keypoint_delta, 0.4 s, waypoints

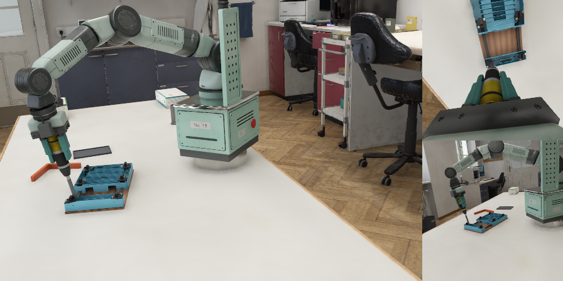R -450 411 1249, 13 98 11, 99 -14 5, 34. Camera 1347, -2 30 95, 100 6 0

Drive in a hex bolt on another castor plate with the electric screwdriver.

R514498513522496492456507488
